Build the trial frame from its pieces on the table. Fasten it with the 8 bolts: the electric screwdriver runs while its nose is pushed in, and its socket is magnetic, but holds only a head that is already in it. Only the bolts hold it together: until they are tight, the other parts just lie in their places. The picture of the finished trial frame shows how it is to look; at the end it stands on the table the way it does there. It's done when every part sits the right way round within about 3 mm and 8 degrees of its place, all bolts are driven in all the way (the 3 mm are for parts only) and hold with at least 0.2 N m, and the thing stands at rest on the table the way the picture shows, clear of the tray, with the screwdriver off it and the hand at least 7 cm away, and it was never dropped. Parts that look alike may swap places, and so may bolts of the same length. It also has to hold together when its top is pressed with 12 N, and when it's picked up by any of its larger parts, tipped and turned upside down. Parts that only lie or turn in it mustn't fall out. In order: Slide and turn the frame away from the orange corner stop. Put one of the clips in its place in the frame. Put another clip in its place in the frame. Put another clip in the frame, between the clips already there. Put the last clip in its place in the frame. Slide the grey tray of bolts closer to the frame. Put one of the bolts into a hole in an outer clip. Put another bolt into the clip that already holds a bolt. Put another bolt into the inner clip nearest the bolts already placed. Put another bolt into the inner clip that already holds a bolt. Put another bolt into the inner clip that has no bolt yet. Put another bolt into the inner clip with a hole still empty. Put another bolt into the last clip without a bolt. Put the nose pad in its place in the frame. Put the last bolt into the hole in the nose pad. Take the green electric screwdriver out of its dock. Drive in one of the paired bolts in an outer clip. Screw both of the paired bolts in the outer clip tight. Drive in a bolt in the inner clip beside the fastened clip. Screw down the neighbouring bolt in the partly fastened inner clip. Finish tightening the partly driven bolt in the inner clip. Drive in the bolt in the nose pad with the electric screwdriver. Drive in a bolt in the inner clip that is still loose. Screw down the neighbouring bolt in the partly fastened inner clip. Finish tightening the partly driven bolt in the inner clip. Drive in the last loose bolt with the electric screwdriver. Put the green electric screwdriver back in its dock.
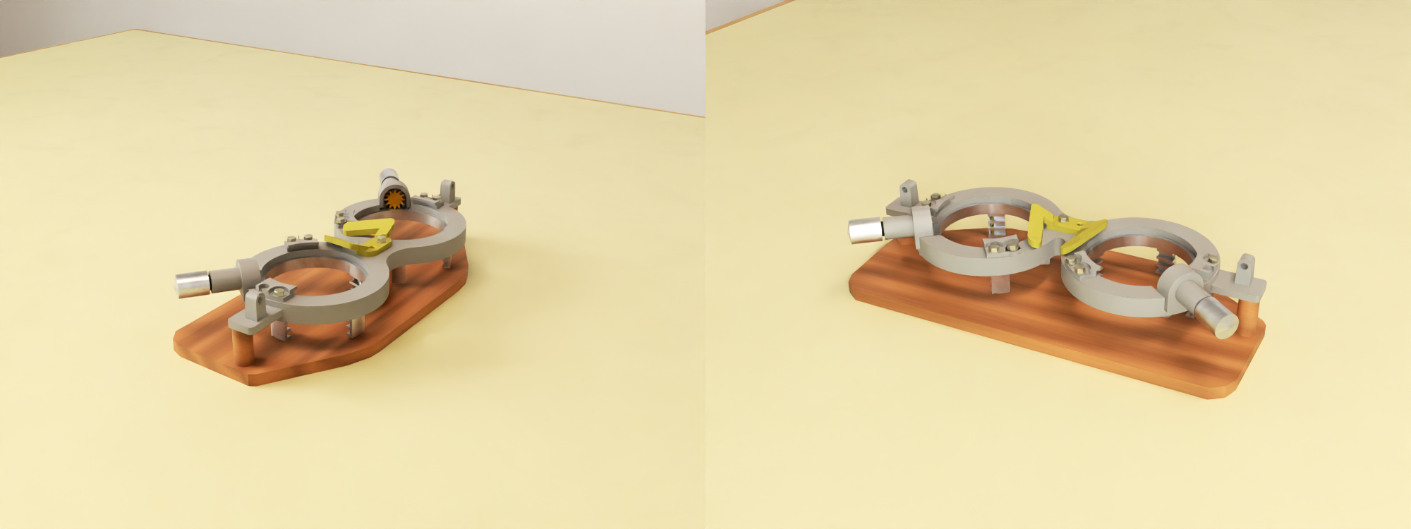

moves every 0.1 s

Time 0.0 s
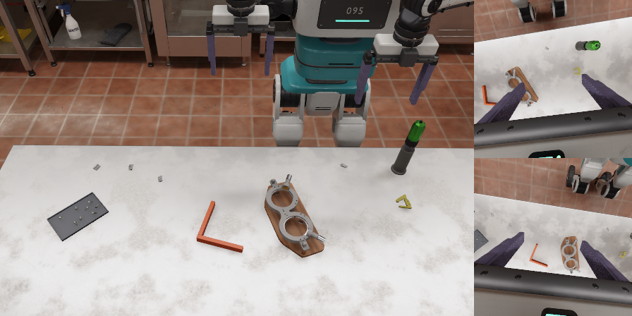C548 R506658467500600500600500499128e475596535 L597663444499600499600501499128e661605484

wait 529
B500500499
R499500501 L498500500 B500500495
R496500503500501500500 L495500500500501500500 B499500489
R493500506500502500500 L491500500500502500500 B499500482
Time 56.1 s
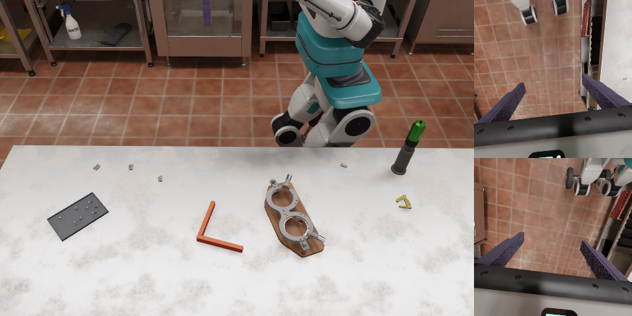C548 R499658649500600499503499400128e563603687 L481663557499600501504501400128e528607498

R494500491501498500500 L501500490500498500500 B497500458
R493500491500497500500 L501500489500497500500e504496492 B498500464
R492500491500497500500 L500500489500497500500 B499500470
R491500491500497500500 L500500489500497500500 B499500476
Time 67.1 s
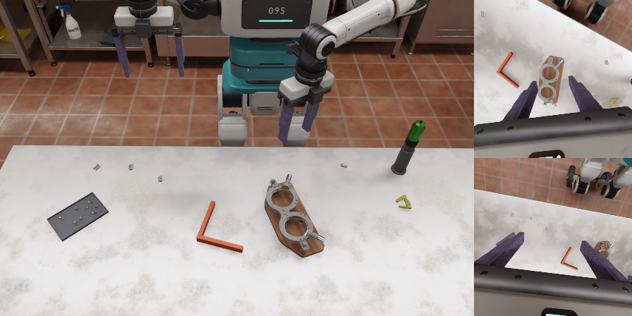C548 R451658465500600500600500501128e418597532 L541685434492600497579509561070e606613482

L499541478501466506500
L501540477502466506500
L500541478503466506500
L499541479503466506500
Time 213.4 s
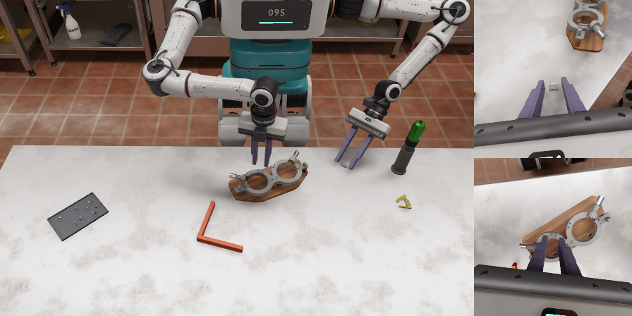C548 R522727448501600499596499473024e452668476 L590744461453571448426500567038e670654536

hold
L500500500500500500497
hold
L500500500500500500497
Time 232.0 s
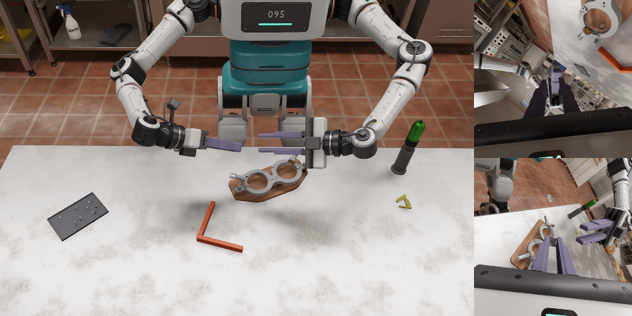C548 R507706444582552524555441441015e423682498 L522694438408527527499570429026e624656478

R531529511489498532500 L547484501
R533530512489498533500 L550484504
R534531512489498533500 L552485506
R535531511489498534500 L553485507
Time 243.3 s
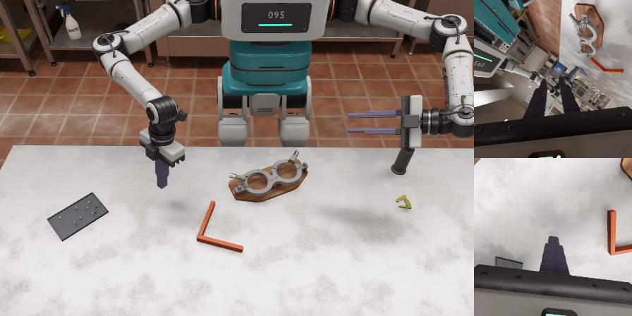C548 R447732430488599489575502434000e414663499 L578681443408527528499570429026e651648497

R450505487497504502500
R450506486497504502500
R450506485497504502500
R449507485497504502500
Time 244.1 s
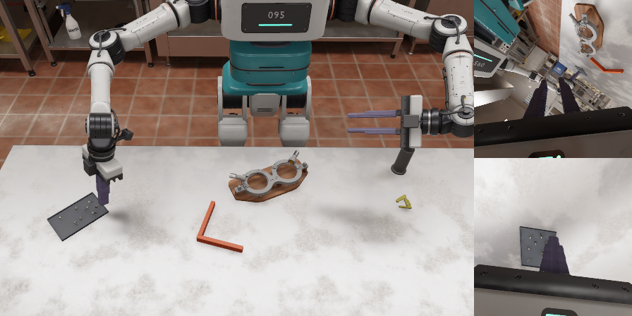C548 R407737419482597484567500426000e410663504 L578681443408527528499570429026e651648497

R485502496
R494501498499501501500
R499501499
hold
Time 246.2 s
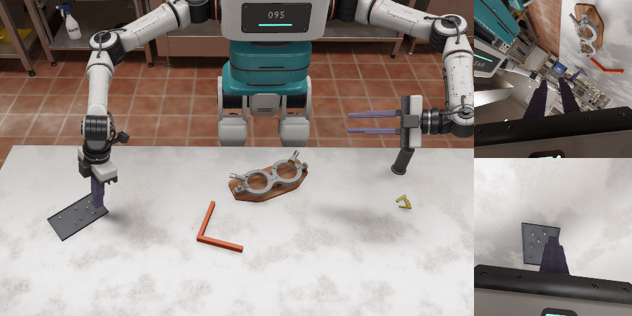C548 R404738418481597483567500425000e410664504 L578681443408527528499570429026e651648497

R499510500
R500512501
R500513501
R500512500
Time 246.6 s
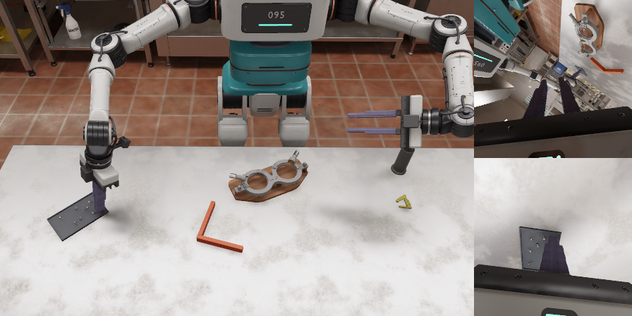C548 R404744418481597483567500425000e411666504 L578681443408527528499570429026e651648497

R500510499
R500507500
R501505502500499499500
R504504506502497499500
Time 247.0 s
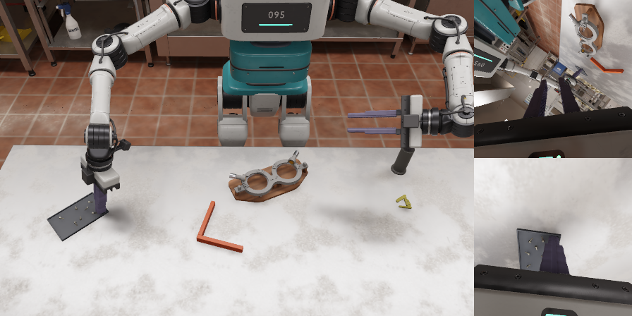C548 R404746418482597482568499426000e411667504 L578681443408527528499570429026e651648497

R508504512503495498500
R514504517504492497500
R519504522506490495500
R524504526507490494500
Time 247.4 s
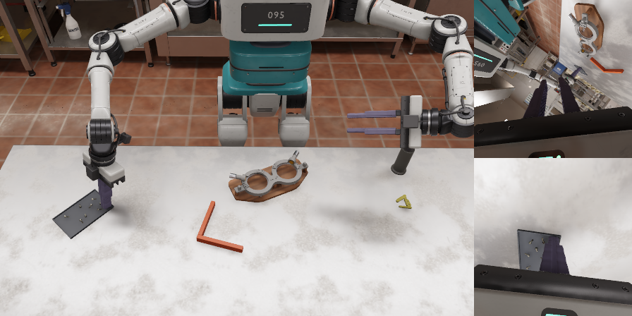C548 R408746424487598484576500435000e408666508 L577681443408527528499571429026e651648497

R526505528508490494500
R524504526508490495500
R522504525507491495500
R522504526506492496500
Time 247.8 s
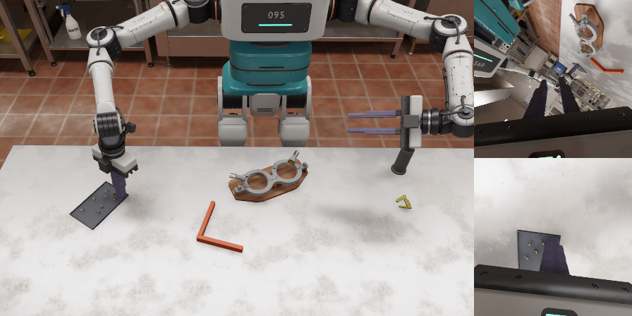C548 R417746434494599491584500446000e406665512 L578681443408527528499571429026e651648497

R521504527506492497500
R521503526505492497500
R521503526504493498500
R521503525502494499500
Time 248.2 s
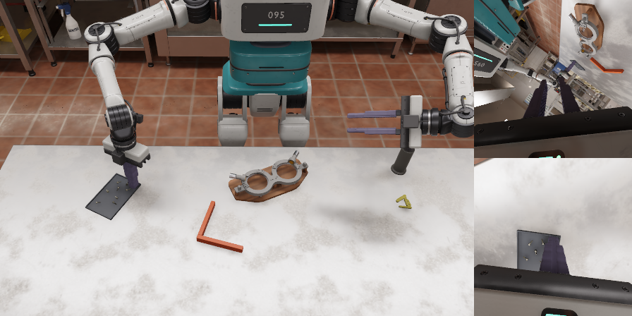C548 R425746443497600494589500455000e403664516 L578681443408527528499571429026e651648497

R521502525502494499500
R522502526502494499500
R522502526502495499500e496494510
R522502526502496499500 Le500503499
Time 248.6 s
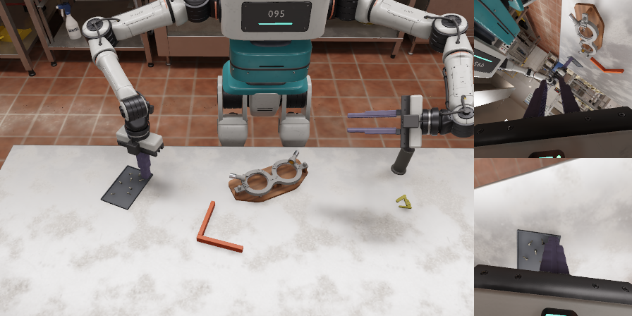C548 R434746453497600494592501462000e401663521 L577681443408527528499570429026e651647497

R521501525501496499500
R521502524501496499500
R520502523502496499500
R519502522502496499500
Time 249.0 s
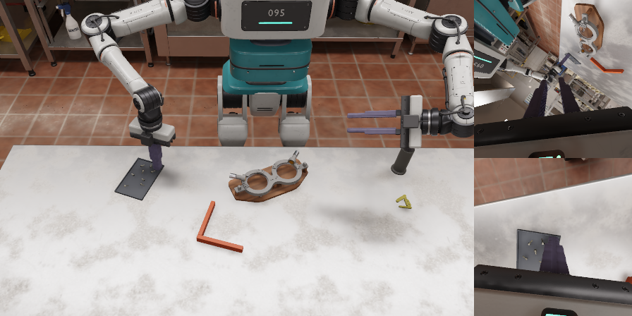C548 R442746462497600494595501467000e400661524 L578681443408527528499571429026e651648497

R516502519
R512503515
R508503511502499498500
hold
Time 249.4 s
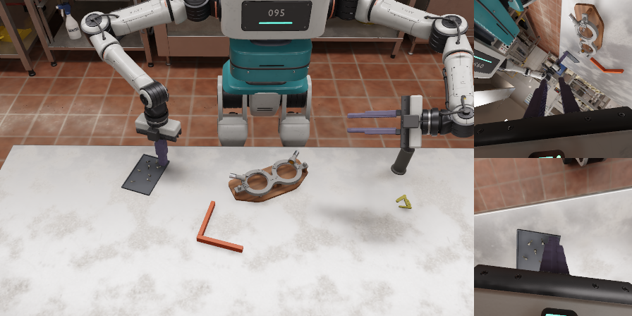C548 R445746465498600494595500469000e399661526 L578681443408527528499571429026e651648497

R504503506502499499500
L500500500
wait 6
R503503505
R502502505
R501500504
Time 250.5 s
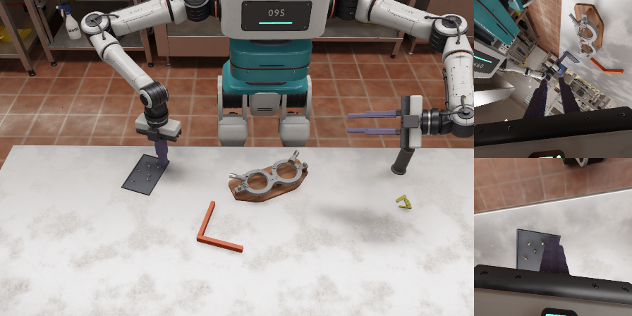C548 R445746465498600494595500469000e399661526 L578681443408527528499571429026e651648497

R499495502
R496488498500500500509
R491481489498500501500
R485476481496500501500
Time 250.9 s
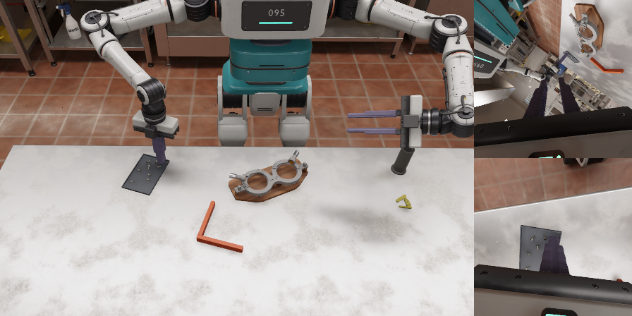C548 R443741464498600493595500470000e399660527 L578681443408527528499570429026e651648497

R479472473495500501500
R476471470494500502500
R478473472493500502500
R482479477494500502500
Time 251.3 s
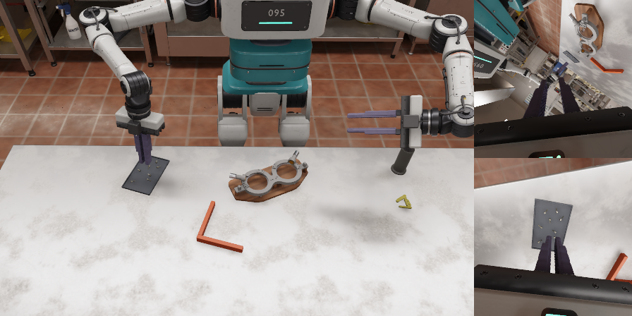C548 R433729452496599485595499470008e399657527 L578681443408527528499571429026e651648497

R487485483496500502500
R492492490
hold
R500499499499500500500
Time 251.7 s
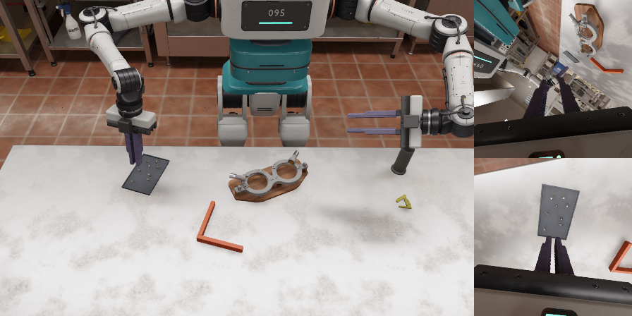C548 R429725447494598481595500470008e399657526 L578681443408527528499571429026e651648497

hold
hold
hold
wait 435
R500502501
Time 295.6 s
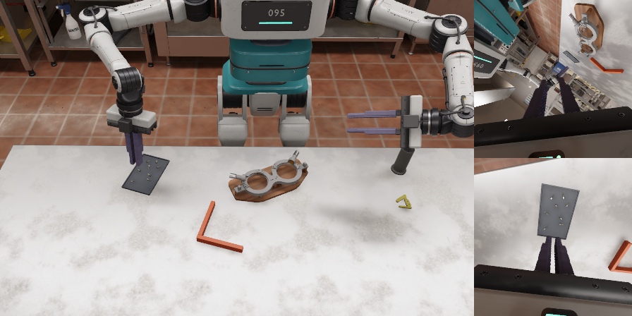C548 R430725447494598481595500470008e399657527 L578681443408527528499570429026e651648497

R501506504500499500500
R502513508500497500500
R504521512500494500500
R505526516500493500500
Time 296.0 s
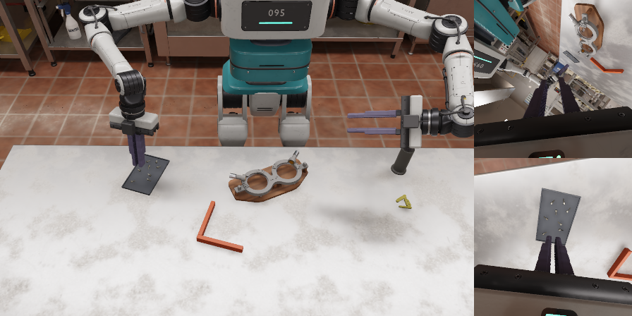C548 R431730450495598480597500474008e398657529 L578681443408527528499570429026e651648497

R504527518500493500500
R504524515500494500500
R504517511500495500500
R503510506500497500500
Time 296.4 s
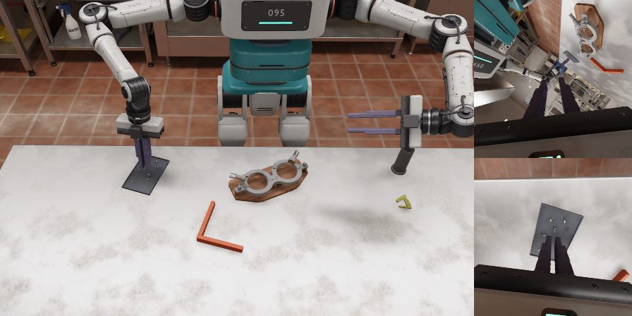C548 R432741457497598480599500483008e397657533 L578681443408527528499571429026e651648497

hold
R500501501
hold
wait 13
R500501500500501500500
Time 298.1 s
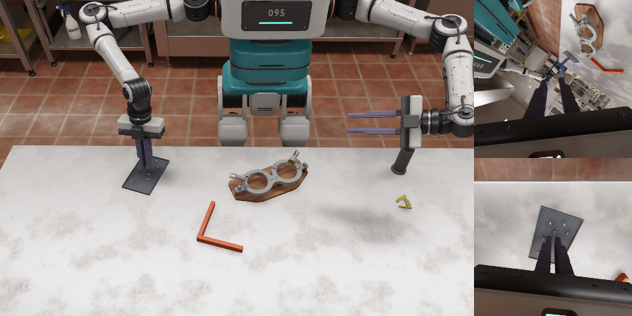C548 R433742457497598480599500484008e397657533 L578681443408527528499570429026e651648497

R499501500500502500500
R499502500500503500500
R500504500500504500500
R500506500500503500500
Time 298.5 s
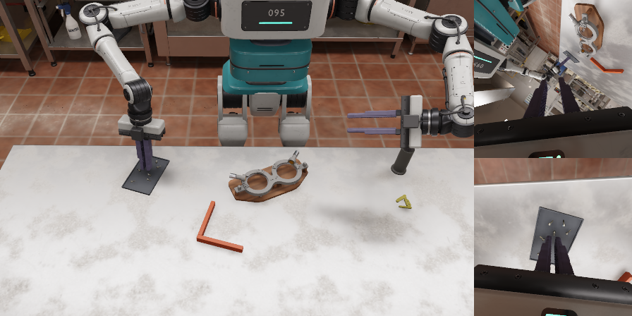C548 R433743457496598480598500479008e397658533 L578681443408527528499570429026e651648497

R500506500500502500500
R500506500
R500506500
R500504500
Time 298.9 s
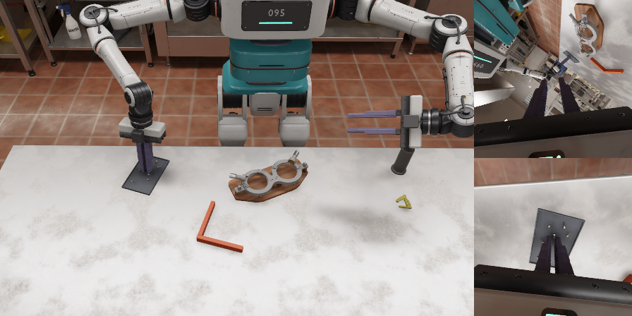C548 R432746457496598480598500478008e397658532 L578681443408527528499570429026e651648497

R500502500
R500501500500500500492
hold
hold
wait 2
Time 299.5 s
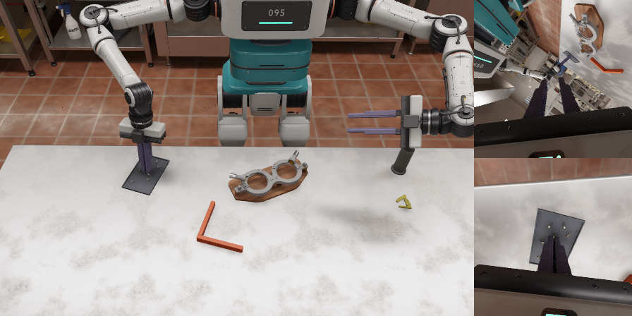C548 R432746457496598480598500478002e398658532 L578681443408527528499570429026e651648497

hold
hold
hold
hold
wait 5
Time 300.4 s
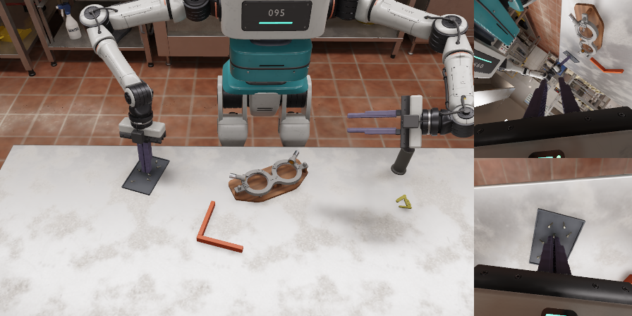C548 R432746457496598480598500478002e398658532 L578681443408527528499570429026e651648497

L500500500500500500497
R500499499 L497502499499501498500
R501496499 L493506497497501496500
R505492498500502498500 L486512493493501491497
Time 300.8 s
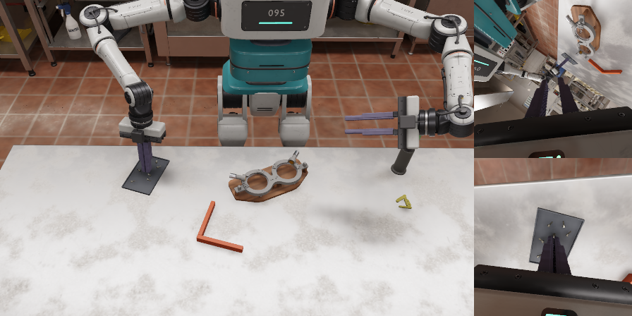C548 R433745457496598480597500478002e398658532 L575683442409532528502568427020e650647496

R510488496500505495500 L478518491489503486500
R519486493501508490500 L470524489486504481497
R528485489503512486500 L466528486484505478500
R536485485504515482500 L464529484483507476497
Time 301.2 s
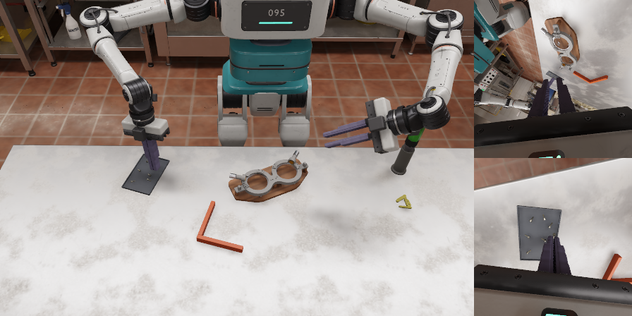C548 R443738453510598483592484463002e398659530 L562694437425562523513548413014e643641491

R543487483505517479500 L464530483483508475500
R546488482507518478500e508505479 L465531484484508475500
R547488481509518478500 L465530485485508475500
R547489481510518479500 L464530484486509475500
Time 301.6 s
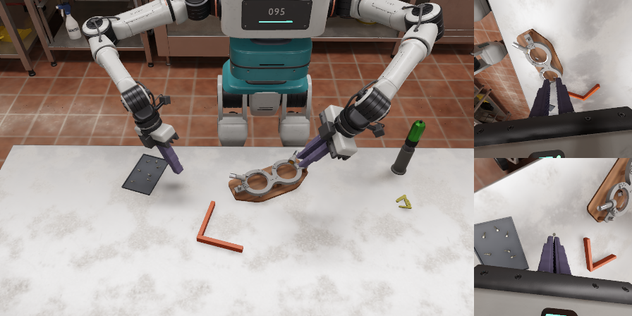C548 R463733445537592488569464437002e402662520 L546707430457589514513521403014e623631480

R548491481511517479500 L464531483487510474500
R547492480512517479500 L467529484489510476500
R546491481513516479500 L472525486491509479500
R547492482514515479500 L479519489493507483500
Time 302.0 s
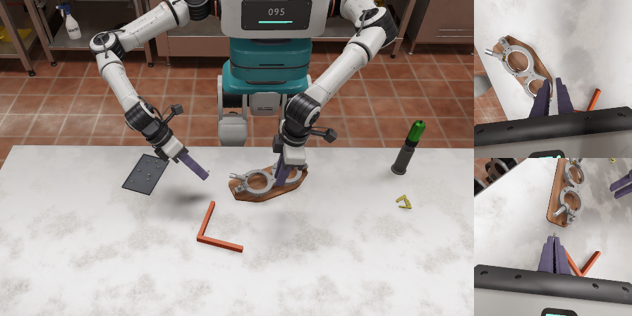C548 R484728436562578492538461416002e408668510 L532719423491600503502503400014e591631474

R548493482516515480500e519515478 L485512493495504489500
R548494481517514480500 L492506496498502494500
R548495480518512480500
R545498482518511481500
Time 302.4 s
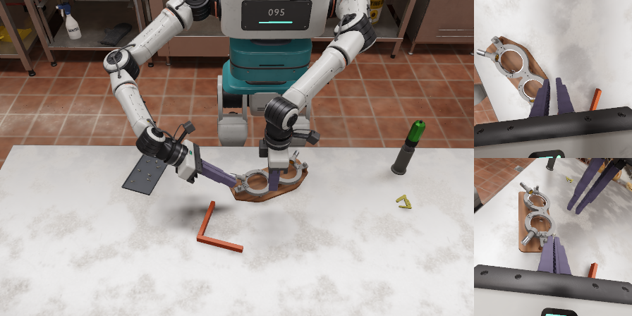C548 R505726428582557497511480403002e419676500 L529721422499600501499501400014e579634475

R541500484517509483500
R536501486514507486500
R533504490511505490500
R527504493506503494500
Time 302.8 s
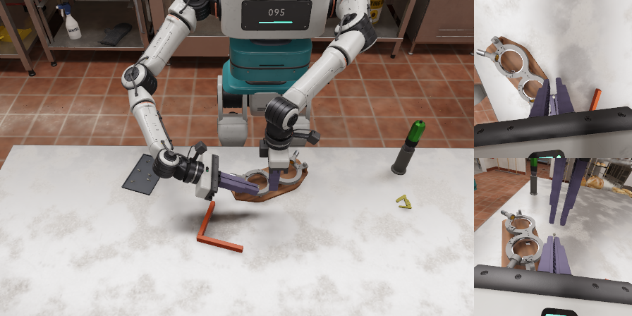C548 R520727422591541499500499400002e432684493 L529721422499600501499501400014e579634475

R521504497502502498500
R516503499
R512502501
R506501501
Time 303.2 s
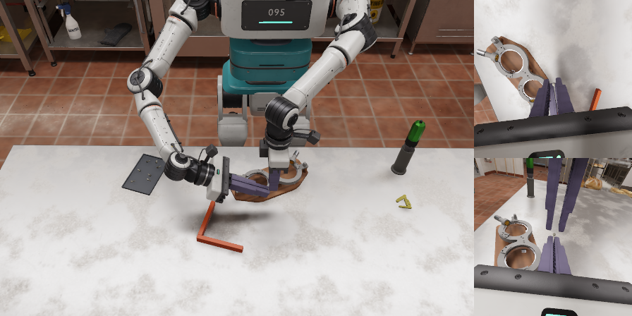C548 R527728422592540498498500400002e436686491 L529721422499600501499501400014e579634475

hold
hold
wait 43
L500501500
hold
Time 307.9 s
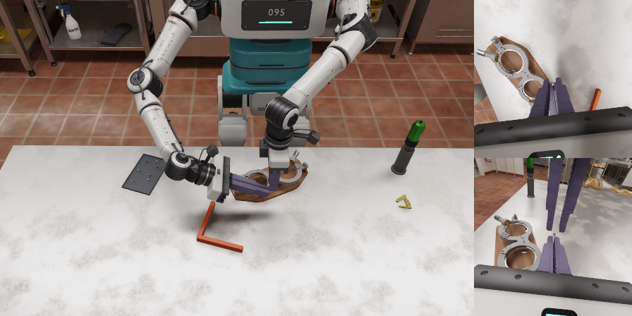C548 R527728422592540498498500400002e436686491 L529721422499600501500501400014e579634475

L501503500
L501505500
L501506500
L501506500e503507498
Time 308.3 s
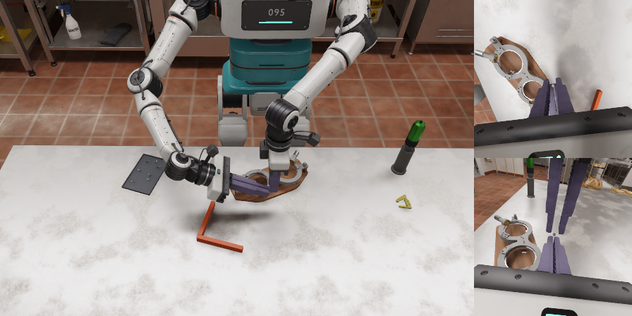C548 R527728422592540498498500400002e436686491 L530723422499600501499501400014e579635475

L500505500
L500503500
L500500500499500500500e503502499
L500500500499500500497
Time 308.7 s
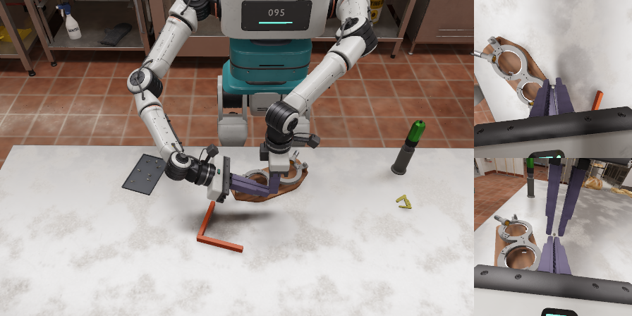C548 R527728422592540498498500400002e436687491 L530724422499600500499500400014e581637474

L500500500500500500500
hold
hold
L500501501500500500497
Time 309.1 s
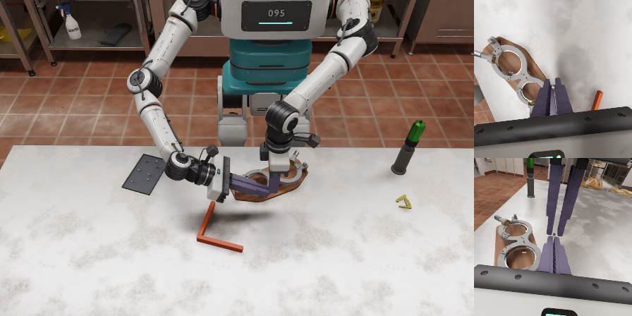C548 R527728422592540498498500400002e435687491 L530724422499600500499500400011e581638474

hold
L500500500500500500497
hold
hold
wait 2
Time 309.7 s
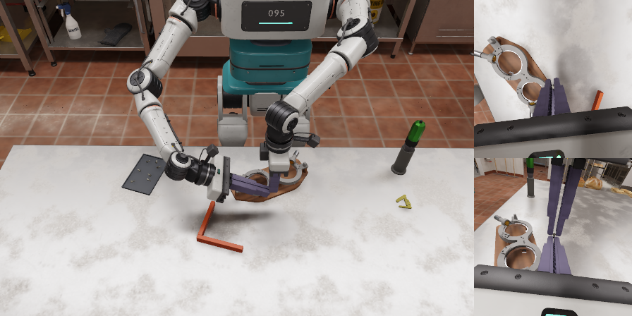C548 R527728422592540498498500400002e435687491 L530724422499600500499500400006e581637474

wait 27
R500500500500500500515
R500500500500500500507
hold
hold
hold
hold
hold
